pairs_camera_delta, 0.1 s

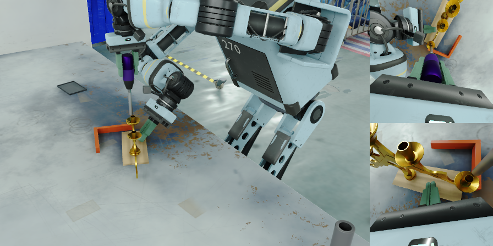R -140 46 1288, -60 80 -3, -56 -40 72, 0. L -176 -160 1245, 1 88 47, -92 19 -35, 36. Base. Camera 1442, 1 -88 -48

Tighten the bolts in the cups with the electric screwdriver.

R: position x=+0 y=+6 z=+5 rotation rx=+0.8 ry=+0.2 rz=-0.6 grip=+5 | L: position x=-1 y=+0 z=-1 grip=-36 | base forward=+0 left=+0 turn_left=+0.0
